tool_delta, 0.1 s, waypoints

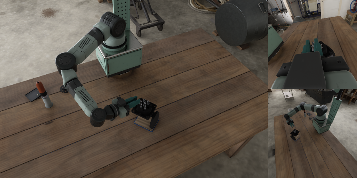R 29 900 667, 81 14 57, 58 0 -82, 15. Camera 1113, 1 77 64, 100 -2 0

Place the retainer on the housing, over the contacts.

R478458480480482505505
